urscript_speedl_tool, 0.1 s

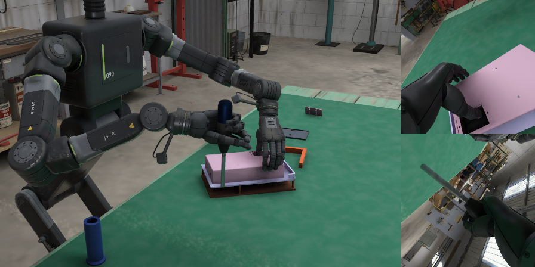R 97 439 1045, 77 11 -63, 62 15 77, 0, tips 16 49 122, 23 58 125, 5 49 124, -9 37 72, -22 36 70. L 186 634 1375, -11 99 -2, -15 0 99, 84, tips 15 3 124, 21 -97 125, 4 -96 126, -13 -97 122, -27 -97 106. Base. Camera 719, 0 37 93, 100 1 0

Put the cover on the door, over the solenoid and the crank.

speedl(in_tool([0.000, 0.000, 0.000, 0.00, 0.00, 0.00]), a=5) # right
rq_move(254) # right
set_thumb([0.000, 0.000, 0.000]) # right
set_index([0.000, 0.000, 0.000]) # right
set_middle([0.000, 0.000, 0.000]) # right
set_ring([0.000, 0.000, 0.000]) # right
set_little([0.000, 0.000, 0.000]) # right
speedl(in_tool([0.012, 0.002, -0.008, 0.00, 0.00, 0.00]), a=5) # left
rq_move(22) # left
set_thumb([0.000, 0.000, 0.000]) # left
set_index([0.000, 0.000, 0.000]) # left
set_middle([0.000, 0.000, 0.000]) # left
set_ring([0.000, 0.000, 0.000]) # left
set_little([0.000, 0.000, 0.000]) # left
set_base([0.000, 0.000, 0.00])
